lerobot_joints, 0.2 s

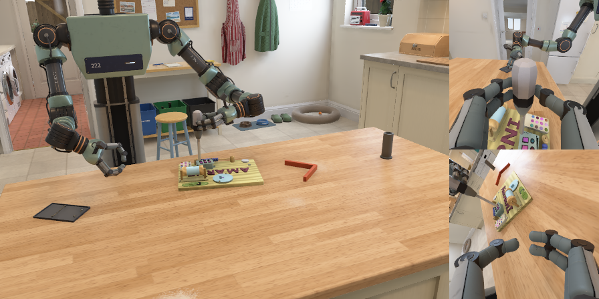R joints 16 -2 84 53 -96 57, 501 -29 107, -1 82 -57, 65 -43 -63, 14, tips 0 -16 129, 12 15 131, -12 15 131. L joints 6 40 82 118 -94 -2, 443 261 205, 2 -98 -19, -100 -2 0, 27, tips 0 22 144, 12 -23 146, -12 -22 146. Torso joints 731. Base. Camera 1845 -94 617, -89 29 -34, 32 95 -4
{"right_j1.pos": 15.6, "right_j2.pos": -2.3, "right_j3.pos": 83.8, "right_j4.pos": 53.3, "right_j5.pos": -95.9, "right_j6.pos": 57.0, "right_grip.pos": 11, "right_thumb_x.pos": 0.0, "right_thumb_y.pos": -15.9, "right_thumb_z.pos": 129.3, "right_index_x.pos": 11.5, "right_index_y.pos": 15.0, "right_index_z.pos": 130.7, "right_middle_x.pos": -11.5, "right_middle_y.pos": 14.7, "right_middle_z.pos": 130.8, "left_j1.pos": 5.8, "left_j2.pos": 39.7, "left_j3.pos": 81.7, "left_j4.pos": 118.2, "left_j5.pos": -94.0, "left_j6.pos": -1.7, "left_grip.pos": 22, "left_thumb_x.pos": 0.0, "left_thumb_y.pos": 21.8, "left_thumb_z.pos": 144.4, "left_index_x.pos": 11.5, "left_index_y.pos": -22.6, "left_index_z.pos": 146.3, "left_middle_x.pos": -11.5, "left_middle_y.pos": -22.3, "left_middle_z.pos": 146.3, "t1.pos": 730.8, "forward.pos": 0.0, "left.pos": 0.0, "turn_left.pos": 0.0}

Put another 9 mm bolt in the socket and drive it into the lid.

{"right_j1.pos": 15.6, "right_j2.pos": -2.3, "right_j3.pos": 83.8, "right_j4.pos": 53.3, "right_j5.pos": -95.9, "right_j6.pos": 57.0, "right_grip.pos": 11, "right_thumb_x.pos": 0.0, "right_thumb_y.pos": -15.9, "right_thumb_z.pos": 129.4, "right_index_x.pos": 11.5, "right_index_y.pos": 15.2, "right_index_z.pos": 130.6, "right_middle_x.pos": -11.5, "right_middle_y.pos": 14.7, "right_middle_z.pos": 131.1, "left_j1.pos": 5.9, "left_j2.pos": 39.5, "left_j3.pos": 81.4, "left_j4.pos": 118.0, "left_j5.pos": -94.2, "left_j6.pos": -1.8, "left_grip.pos": 10, "left_thumb_x.pos": 0.0, "left_thumb_y.pos": -9.3, "left_thumb_z.pos": 129.3, "left_index_x.pos": 11.5, "left_index_y.pos": 2.3, "left_index_z.pos": 136.7, "left_middle_x.pos": -11.5, "left_middle_y.pos": 3.0, "left_middle_z.pos": 136.2, "t1.pos": 730.9, "forward.pos": 0.0, "left.pos": 0.0, "turn_left.pos": 0.0}
